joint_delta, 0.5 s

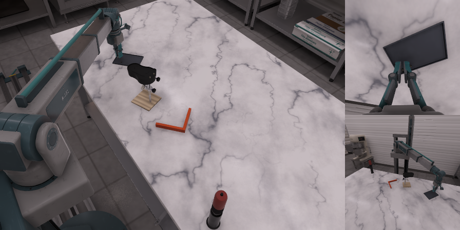R joints -50 80 192 192 -2 -79 -151, 592 628 40, 2 -1 -100, 35 -93 2, 6. Torso joints 691. Base. Camera 136 -548 972, 37 54 -76, 82 -57 0

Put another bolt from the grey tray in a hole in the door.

R482522446446271530768499 B500500500
